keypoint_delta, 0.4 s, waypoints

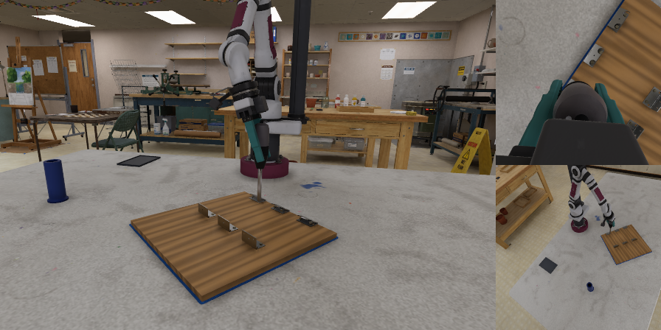R 39 162 711, 30 95 -13, -37 -1 -93, 38. Camera 295, 0 26 97, 100 -2 0

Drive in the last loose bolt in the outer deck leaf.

R495480504497500493504501511
